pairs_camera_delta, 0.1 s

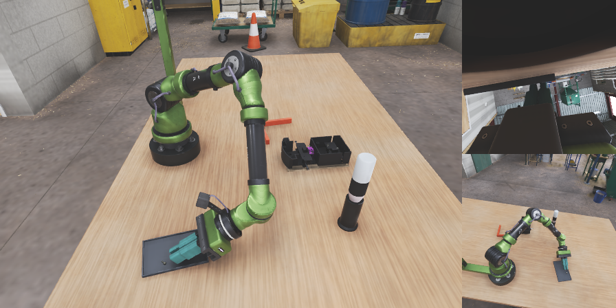R -121 225 639, -84 52 15, 21 58 -79, 6. Camera 579, -5 -80 -60

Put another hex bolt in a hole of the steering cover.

position x=+0 y=-3 z=-2 rotation rx=+0.0 ry=+0.1 rz=+0.0 grip=-6
